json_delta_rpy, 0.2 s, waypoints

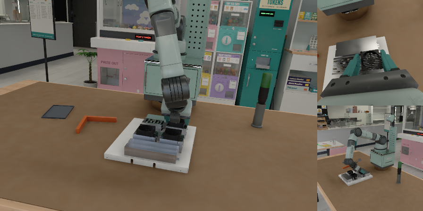R 349 71 79, -71 0 -70, 0 100 0, 59. Camera 1210 152 428, -93 -17 -33, -20 98 7

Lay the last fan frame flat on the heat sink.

{"arm": {"position": {"x": 0.1, "y": -0.1, "z": 0.1}, "grip": 0.72}}
